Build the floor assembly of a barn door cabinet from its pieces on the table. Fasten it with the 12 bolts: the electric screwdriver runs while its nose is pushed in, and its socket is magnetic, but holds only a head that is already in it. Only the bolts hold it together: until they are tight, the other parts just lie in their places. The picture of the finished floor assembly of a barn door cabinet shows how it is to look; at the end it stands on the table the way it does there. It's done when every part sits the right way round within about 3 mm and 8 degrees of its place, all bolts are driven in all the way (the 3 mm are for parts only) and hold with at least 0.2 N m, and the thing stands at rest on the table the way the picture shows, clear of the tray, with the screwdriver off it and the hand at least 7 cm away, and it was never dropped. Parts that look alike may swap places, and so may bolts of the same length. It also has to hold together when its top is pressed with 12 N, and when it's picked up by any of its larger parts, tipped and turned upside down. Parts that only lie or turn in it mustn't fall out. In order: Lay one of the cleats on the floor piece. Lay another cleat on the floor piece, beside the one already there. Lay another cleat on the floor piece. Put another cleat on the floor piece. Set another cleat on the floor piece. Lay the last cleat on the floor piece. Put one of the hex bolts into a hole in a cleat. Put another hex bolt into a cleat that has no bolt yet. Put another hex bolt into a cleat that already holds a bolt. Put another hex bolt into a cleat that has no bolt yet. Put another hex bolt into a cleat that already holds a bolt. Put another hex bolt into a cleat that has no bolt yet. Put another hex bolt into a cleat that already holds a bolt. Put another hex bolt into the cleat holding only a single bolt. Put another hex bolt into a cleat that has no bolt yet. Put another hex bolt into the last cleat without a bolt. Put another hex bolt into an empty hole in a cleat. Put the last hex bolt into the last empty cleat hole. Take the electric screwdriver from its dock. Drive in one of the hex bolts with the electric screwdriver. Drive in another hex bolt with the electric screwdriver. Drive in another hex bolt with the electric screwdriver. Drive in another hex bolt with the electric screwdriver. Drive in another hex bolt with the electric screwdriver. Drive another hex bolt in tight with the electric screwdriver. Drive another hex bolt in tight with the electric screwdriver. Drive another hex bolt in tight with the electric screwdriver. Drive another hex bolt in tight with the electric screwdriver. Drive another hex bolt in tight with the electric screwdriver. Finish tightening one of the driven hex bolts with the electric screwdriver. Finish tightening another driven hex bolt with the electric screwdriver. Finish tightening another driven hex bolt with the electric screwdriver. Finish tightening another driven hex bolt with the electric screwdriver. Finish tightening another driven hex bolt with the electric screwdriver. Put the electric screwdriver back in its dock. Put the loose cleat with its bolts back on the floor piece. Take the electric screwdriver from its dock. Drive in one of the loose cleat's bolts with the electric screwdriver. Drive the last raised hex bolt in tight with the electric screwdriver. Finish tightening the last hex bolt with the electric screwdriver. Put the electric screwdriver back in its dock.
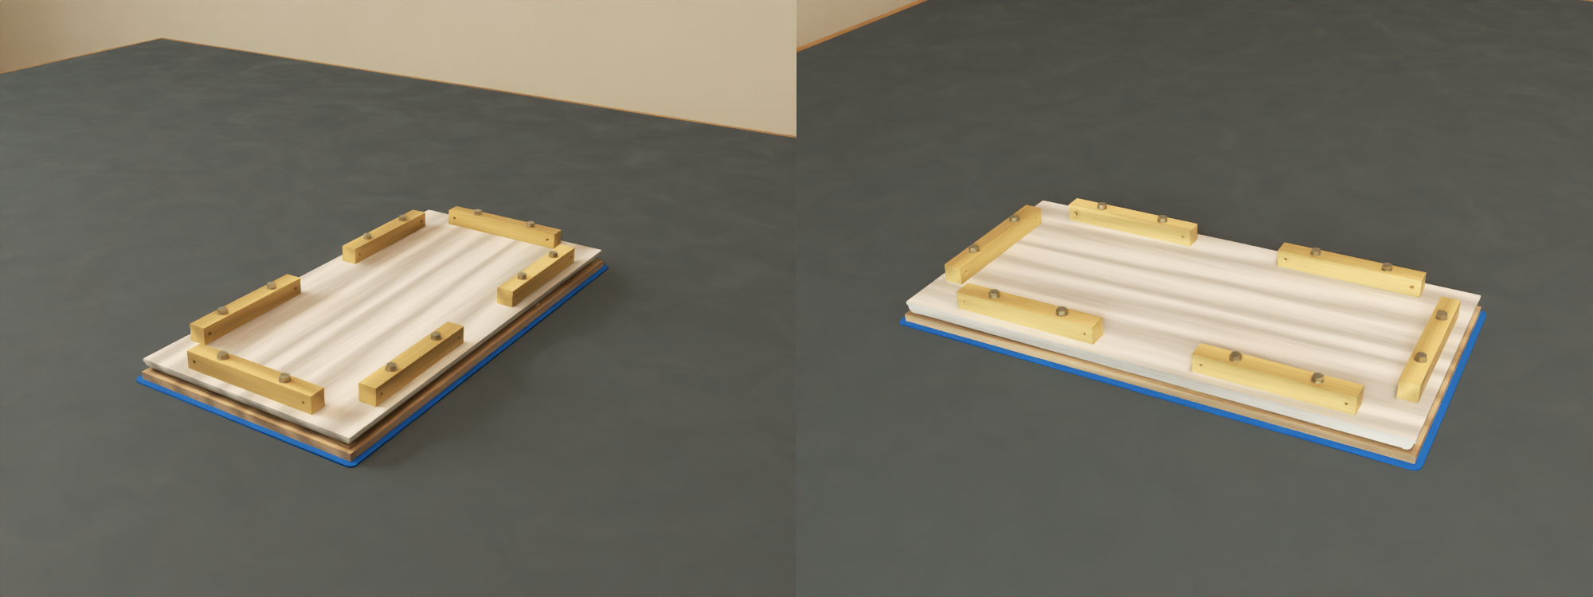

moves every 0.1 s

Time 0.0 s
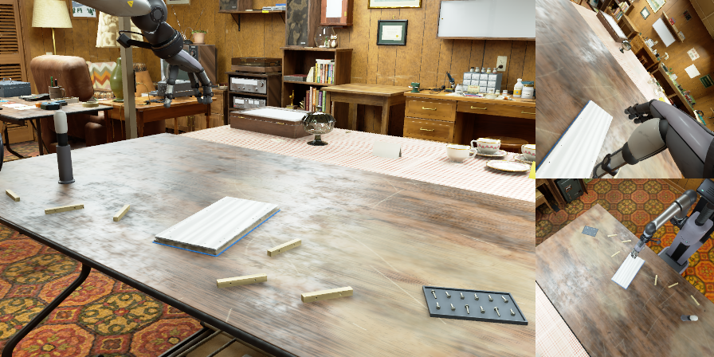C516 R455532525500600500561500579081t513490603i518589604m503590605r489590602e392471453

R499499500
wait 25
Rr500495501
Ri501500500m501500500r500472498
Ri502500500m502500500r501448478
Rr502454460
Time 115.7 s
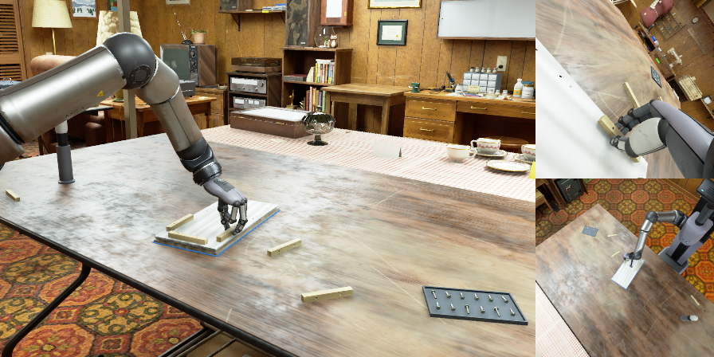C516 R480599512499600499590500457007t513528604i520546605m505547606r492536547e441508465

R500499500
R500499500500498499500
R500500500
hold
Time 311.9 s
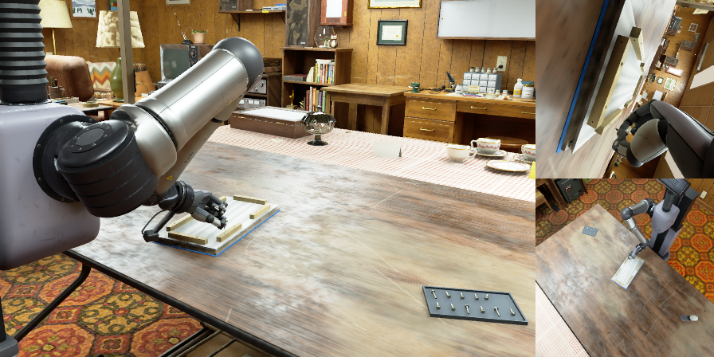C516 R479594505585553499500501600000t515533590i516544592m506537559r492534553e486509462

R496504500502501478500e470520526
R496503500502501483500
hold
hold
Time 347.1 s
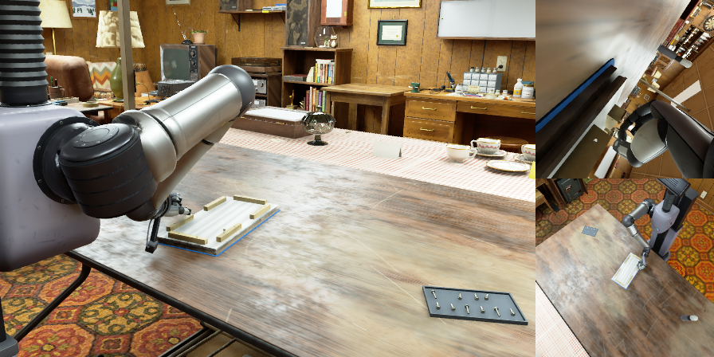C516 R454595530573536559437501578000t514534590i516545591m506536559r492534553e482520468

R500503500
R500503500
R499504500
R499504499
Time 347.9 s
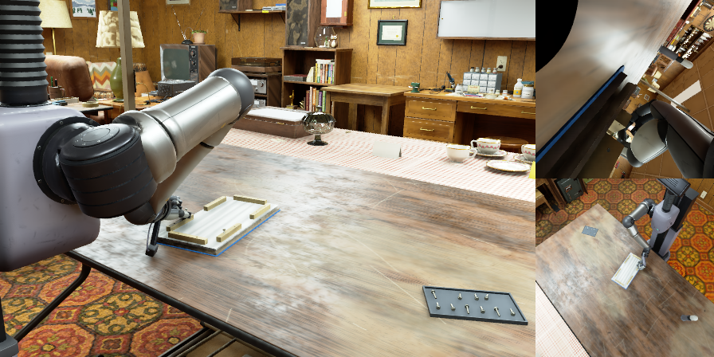C516 R454597530573536559437501578000t514534590i516545591m506536559r492534553e482522469

hold
hold
hold
hold
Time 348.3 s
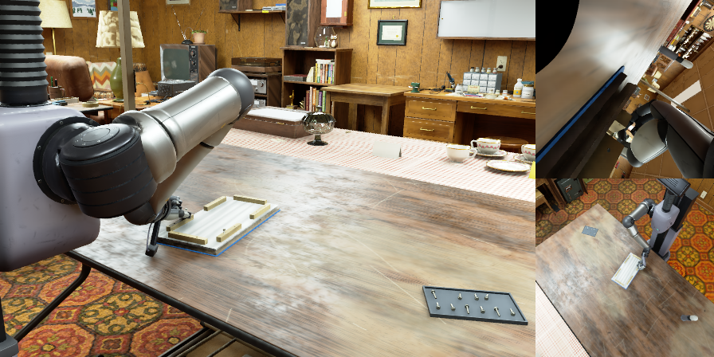C516 R454597530573536559437501578000t514534590i516545591m506536559r492534553e482522469

hold
hold
R500499500
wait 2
Rt501501500
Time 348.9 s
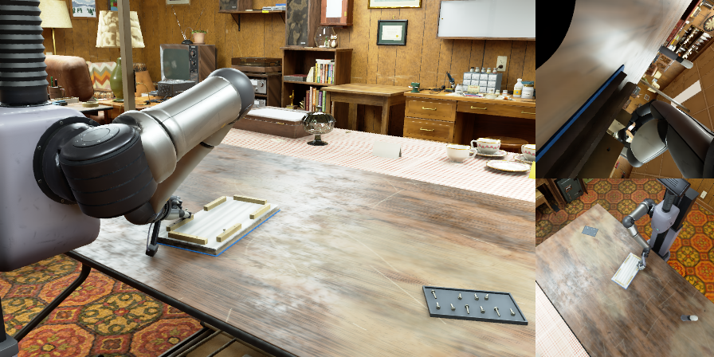C516 R454597530573536559437501578000t514534590i516545591m506536559r492534553e482522469

hold
hold
hold
Rt500501499i500499500
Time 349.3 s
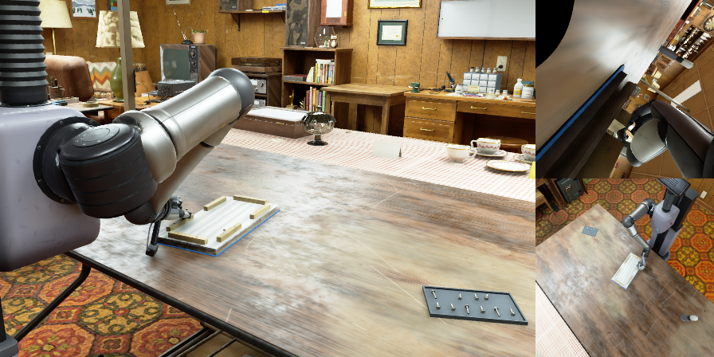C516 R454597530573536559437501578000t515534591i516545591m506536559r492534553e482522469

hold
hold
hold
hold
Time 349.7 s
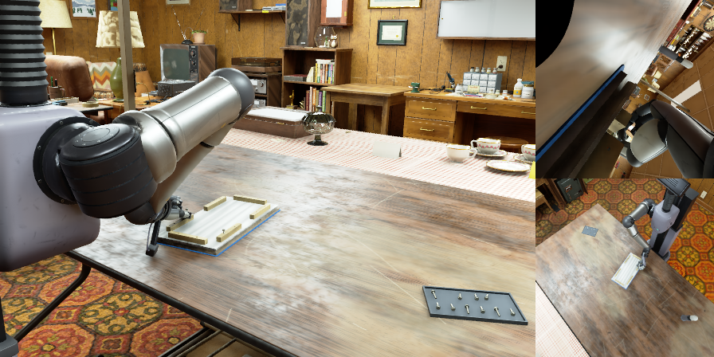C516 R454597530573536559437501578000t515534590i516544591m506536559r492534553e482522469

hold
hold
hold
hold
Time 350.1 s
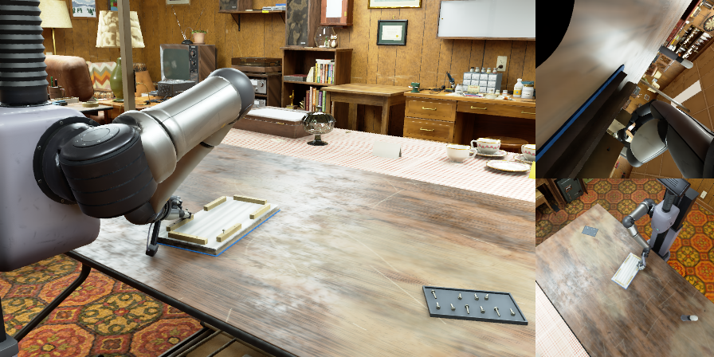C516 R454597530573536559437501578000t515534590i516544591m506536559r492534553e482522469

hold
hold
hold
R500498500
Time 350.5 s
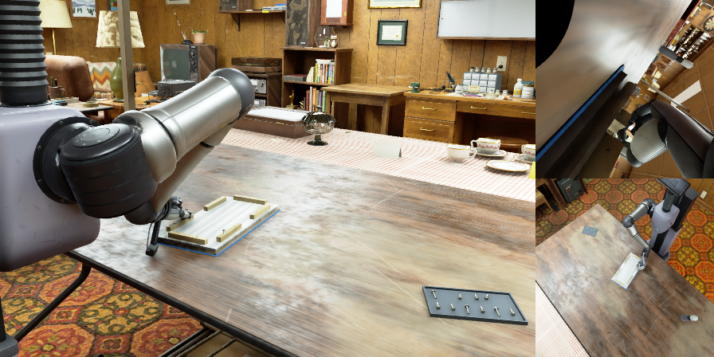C516 R454597530573536559437501578000t515534590i516544591m506536559r492534553e482522469

R500496500499500501500
R500493500497500503500
R499490500494500507500e511490490
R499488500491501511500
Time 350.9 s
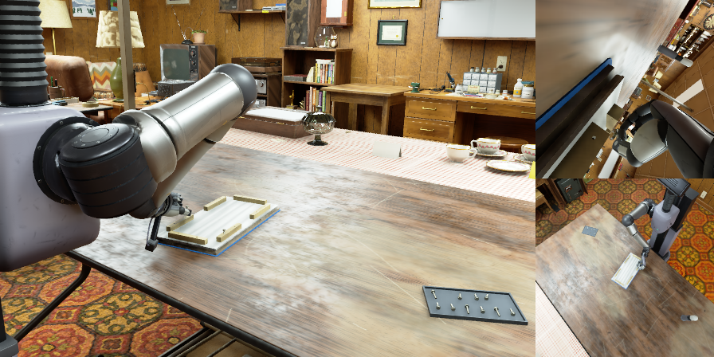C516 R454595530571541557437501578000t515534590i516544591m506536559r492534553e483520468

R499487499489501515500
R498487498487502517500
R495487497486503519500
R491488496486504519500
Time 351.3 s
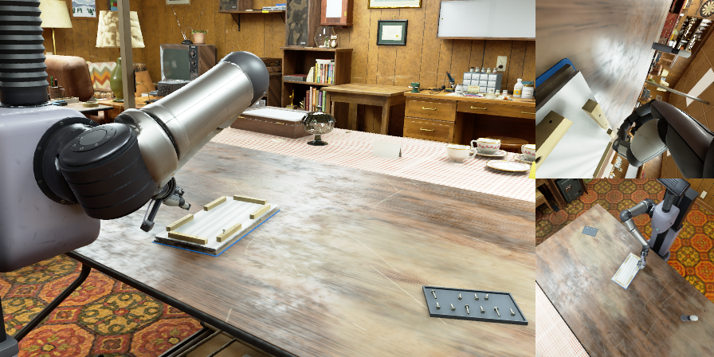C516 R453592529563560549439501579000t515534590i516544591m506536559r492534553e488514462

R486490495486504520500e509489488
R481493493486504520500
R477495491486504520500
R473496488486504520500
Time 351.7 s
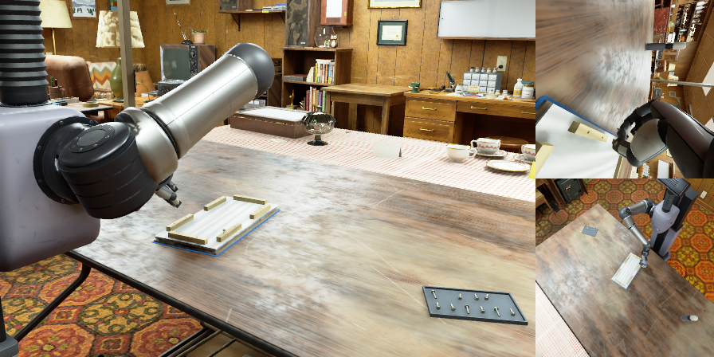C516 R447591526550579535442500582000t515534590i516544591m506536559r492534553e490511459

R471497487486504520500e502498498
R471498485486504520500
R471499485486504520500
R472500485487504521500
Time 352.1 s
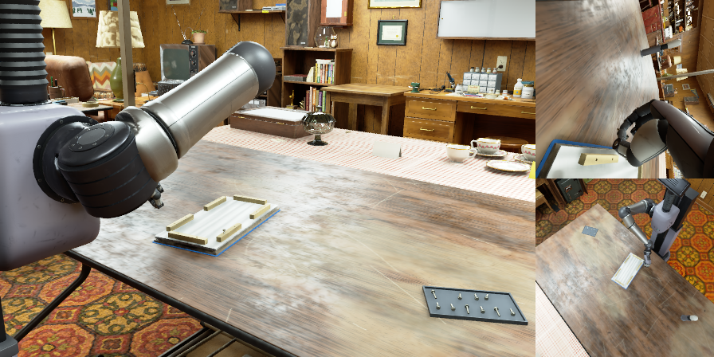C516 R438591521533592521446500584000t515534590i516544591m506536559r492534553e491511459

R474502487487505521500i500499499
R477506489487505521500e508514500
R483511492487505521500
R489516495488504521500
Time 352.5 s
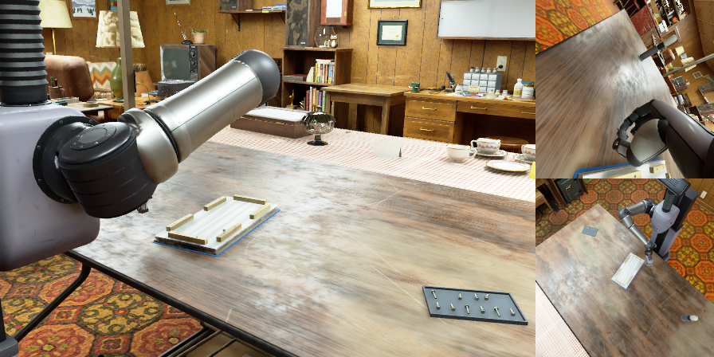C516 R430593517512599506451500587000t515534590i516544591m506536559r492534553e493514459

R493519497488504521500
R496522498489504521500
R497522498490504520500
R498521499491504518500
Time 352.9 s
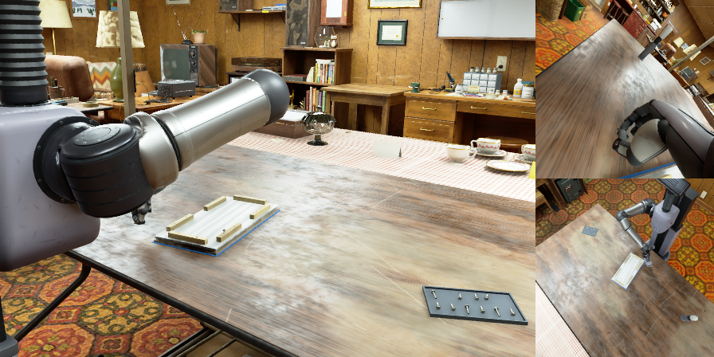C516 R428599516492600496454500589000t515534590i516544591m506536559r492534553e497521458

R498519499493503514500
R498516500495502509500
R498513500497501505500
R498508500
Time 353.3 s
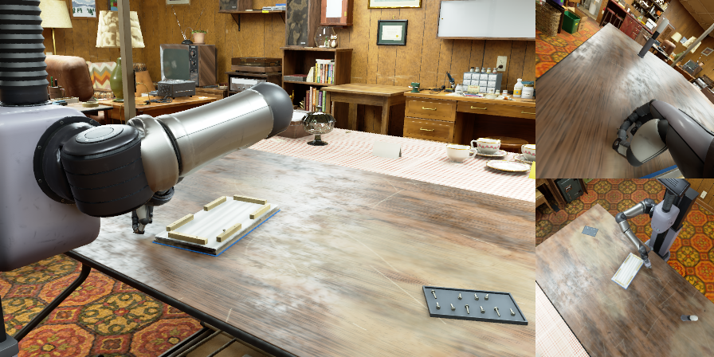C516 R427605516479597489456500590000t515534590i516544591m506536559r492534553e498526458

R499505500500500501500
hold
hold
hold
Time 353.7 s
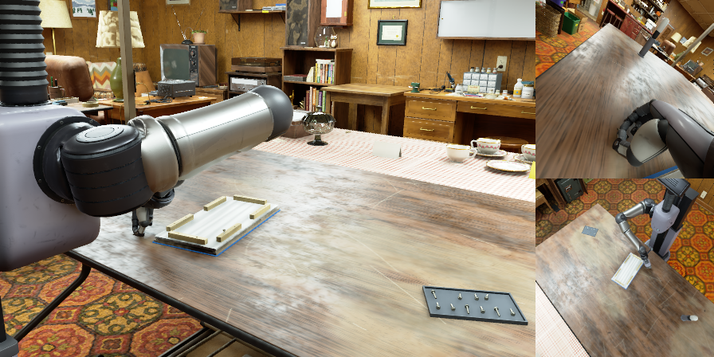C516 R427606516478597490456500590000t515534590i516544591m506536559r492534553e498528458

hold
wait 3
Rt501500500i500499500
Rt500498500i500502500
Rt500497500i500503500
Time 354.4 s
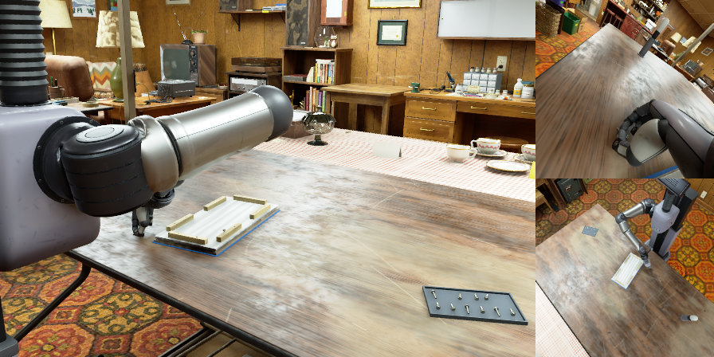C516 R427606516478597490456500590000t515533590i516545591m506536559r492534553e498528458

hold
Ri500503500m500500502r500500501
R499500499r500500502
Ri499501501m500500503
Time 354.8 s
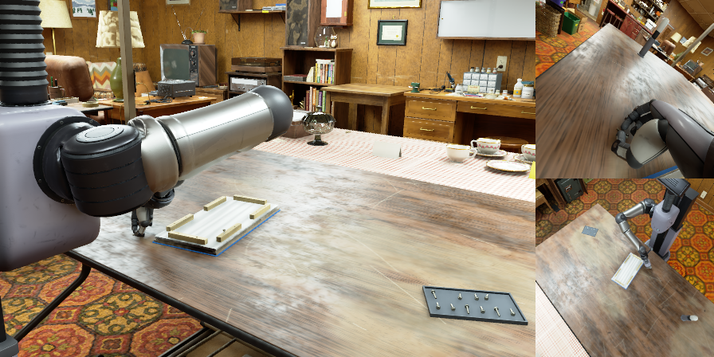C516 R427606516478597490456500590000t515531590i516548591m506536560r492534554e498528458

Rr500500502
Rt500499500
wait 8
R500499501
R500500501
R501500501
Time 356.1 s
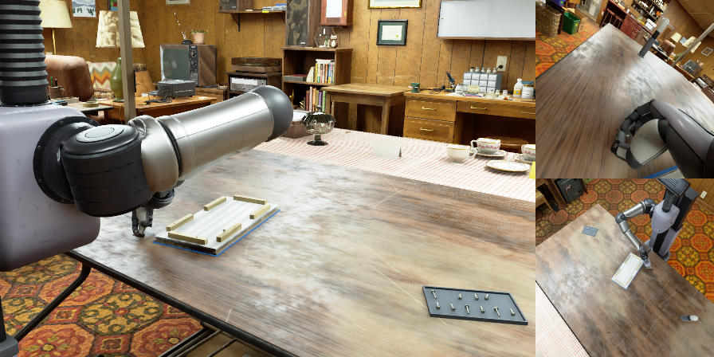C516 R427606516478597490456500590000t515530590i515549592m506536562r492534555e498528458

hold
R501501500
hold
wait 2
Rt500505501i501495500
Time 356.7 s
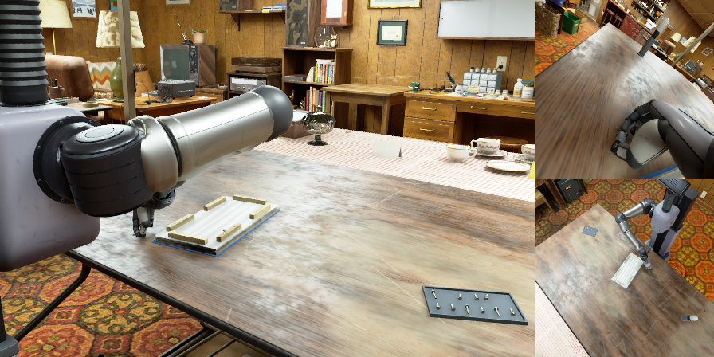C516 R428606516478597490456500590000t515530590i515549592m506536562r492534555e498528458

hold
Ri501495500
Rt500499500i500499500
Rt500500499i500498499m500500499r500500499
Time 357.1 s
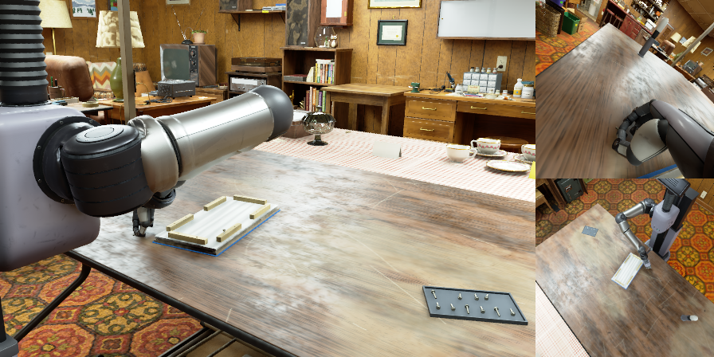C516 R428606516478597490456500590000t515533591i516545592m506536562r492534555e498527458

Rm500500498r500500498
Ri500499499
Rm500500498r500500498
hold
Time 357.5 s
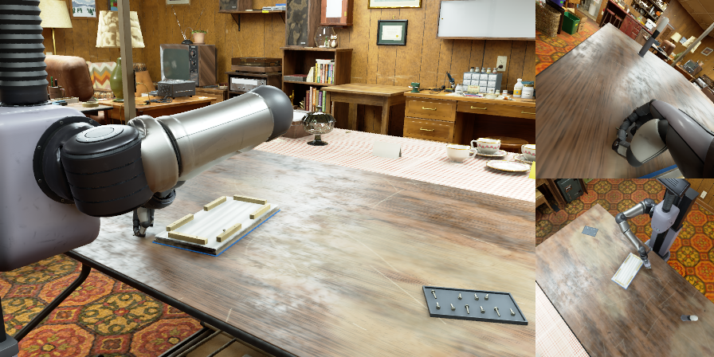C516 R428606516478597490456500590000t515533590i516544592m506536560r492534553e498528458

hold
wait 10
R500499500e502503499
R499497500
R500492500501499498500
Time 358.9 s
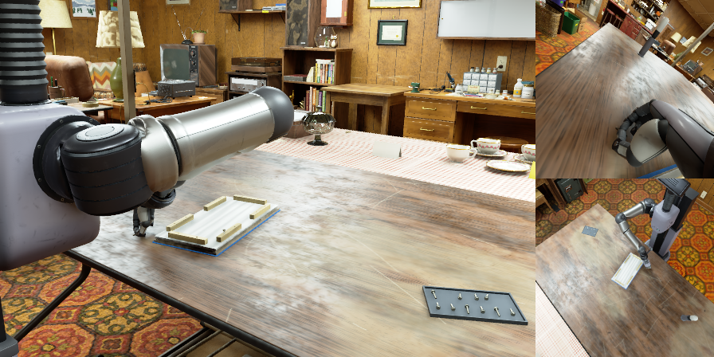C516 R428606516478597490456500590000t515533590i516544591m506536559r492534553e498528458

R500484500503498494500
R502477502505497489500
R505471504507496484500
R510471506509495481500
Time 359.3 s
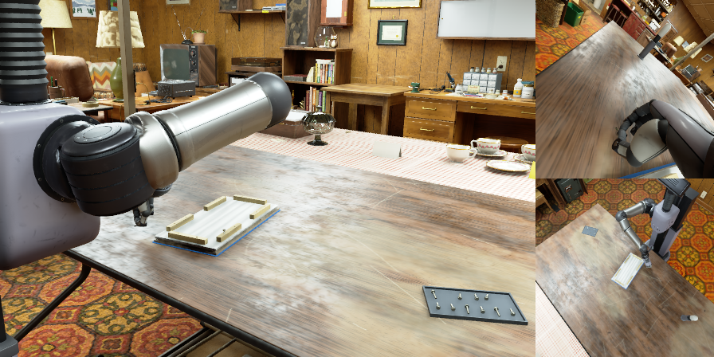C516 R429599517490599494453500588000t515533590i516544591m506536559r492534553e497522458

R515472509511494479500
R519476510512493478500
R523480512512493478500e493478495
R526485513512493478500
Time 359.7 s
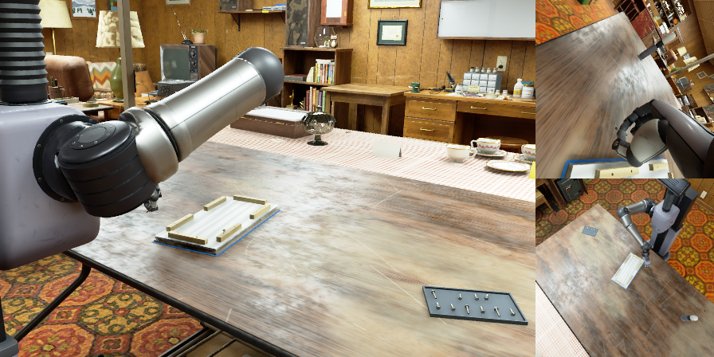C516 R436592521513599507447501585000t515533590i516544591m506536559r492534553e494513457

R528490514513494479500
R528494514513494479500
R527498514514494479500
R525501513514494479500
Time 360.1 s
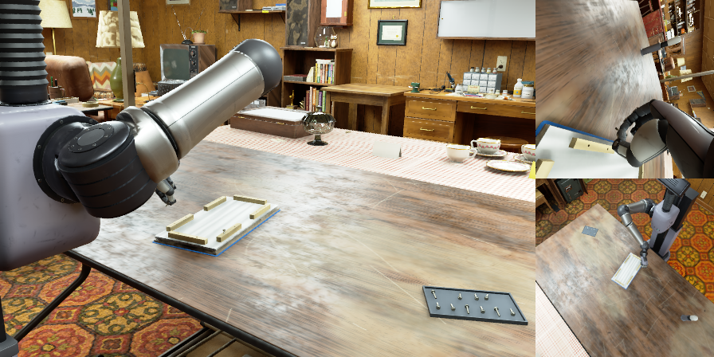C516 R446590526534591522442502581000t515533590i516544591m506536559r492534553e493510456

R523505512515494479500
R520507510515494480500e503512504
R516510507515494481500t500501499
R511510505514494483500
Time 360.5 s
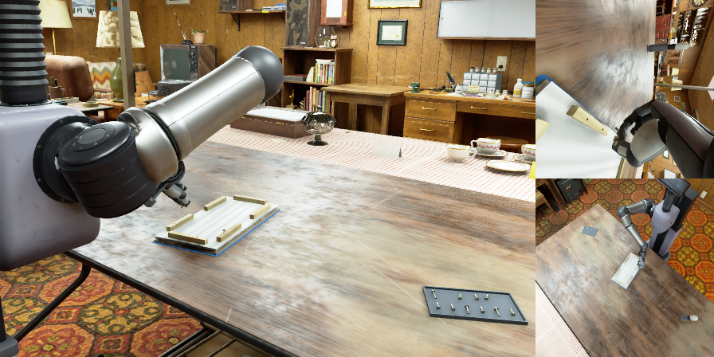C516 R453592529550578538437503578000t515533590i516544591m506536559r492534553e494512457

R506509502511495486500
R503506501508497490500
hold
hold
